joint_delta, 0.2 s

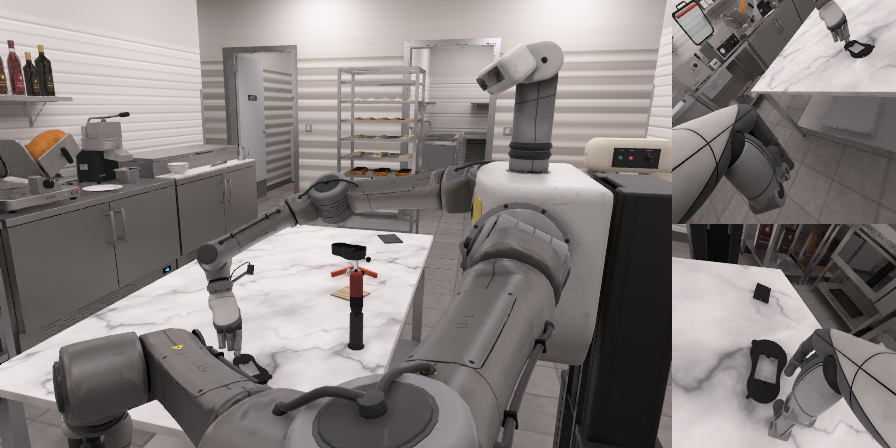R joints 83 24 -104 46 138 -71 -101, 698 -137 821, 4 -18 -98, -57 80 -17, 22, tips 15 24 122, 17 77 123, 7 47 79, -11 44 71. L joints 24 87 -35 119 81 -43 4, 563 421 955, 0 0 -100, -82 57 0, 0, tips 22 -47 87, 19 -51 134, 7 -47 80, -11 -43 71. Torso joints 744. Base. Camera 133 826 1424, 28 -93 -24, -96 -29 0

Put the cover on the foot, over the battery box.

R500501500501500500500504t500498500i500503501m500500501r500500500 Lt500499500i499499501m500500499r500500500 B500500500
